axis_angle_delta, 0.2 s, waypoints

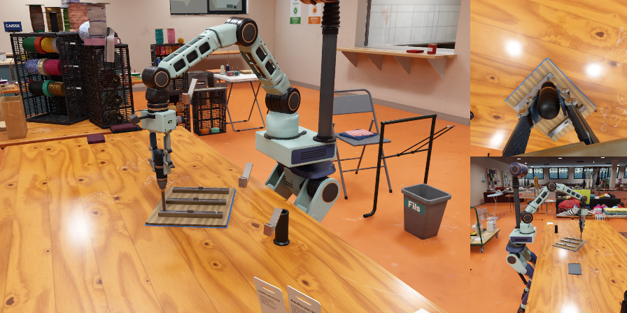R 579 170 183, 1 -1 -100, 50 -87 1, 35. Base. Camera 881 1400 620, -39 -86 -31, -91 42 -2

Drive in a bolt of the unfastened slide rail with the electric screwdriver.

position: 0.0 -0.1 -0.5; rotation: -0.64 0.77 -0.06 0.2; gripper: 2.5
base: 0.0 0.0 0.0
